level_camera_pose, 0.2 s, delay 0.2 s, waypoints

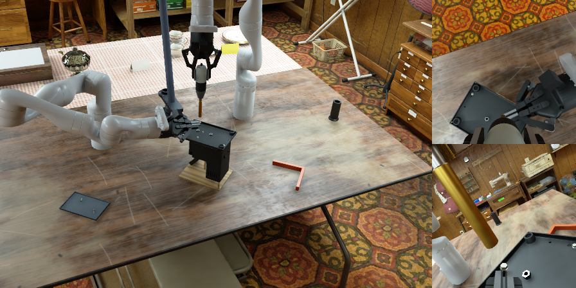R -34 965 1454, 85 21 49, 36 47 -81, 2. L -11 758 1456, 2 95 -31, -100 0 -8, 36. Camera 1211, 3 58 81, 100 -5 0
R491741613585521549536547419002 L497689614502595469400500492036

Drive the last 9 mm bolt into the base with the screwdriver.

R491741613585521549536547419000 L497694615502595469400500492000
